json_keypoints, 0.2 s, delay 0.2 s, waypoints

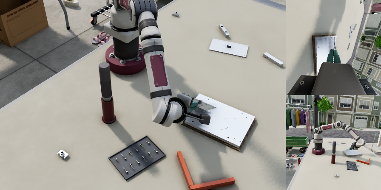R 394 -126 99, -9 81 -58, -6 58 82, 2. Camera 716 -785 821, -45 57 -69, 77 63 1
{"arm": {"points": [404.5, -223.0, 168.3, 394.5, -131.9, 90.0, 393.2, -119.4, 107.7]}}

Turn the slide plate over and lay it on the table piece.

{"arm": {"points": [404.2, -224.6, 163.7, 394.3, -132.9, 86.2, 393.1, -121.4, 102.5]}}
